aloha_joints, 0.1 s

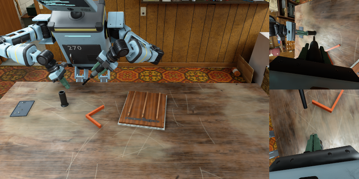R joints 119 35 -96 115 -90 58 -8, 447 -28 898, 4 45 -89, 100 -4 2, 2. L joints 87 51 -43 112 -70 83 -130, 456 159 1006, -7 -70 -71, 7 71 -70, 36. Torso joints 386. Base. Camera 1488 387 1587, -83 -1 -56, -1 100 0
[1.525, 0.895, -0.746, 1.957, -1.230, 1.445, -2.267, 0.33, 2.069, 0.606, -1.677, 2.010, -1.577, 1.016, -0.142, 0.02, 0.386, 0.000, 0.000, 0.000]

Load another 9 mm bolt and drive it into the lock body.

[1.526, 0.897, -0.744, 1.957, -1.228, 1.446, -2.267, 0.00, 2.056, 0.525, -1.676, 1.993, -1.626, 0.953, -0.026, 0.00, 0.386, 0.000, 0.000, 0.000]
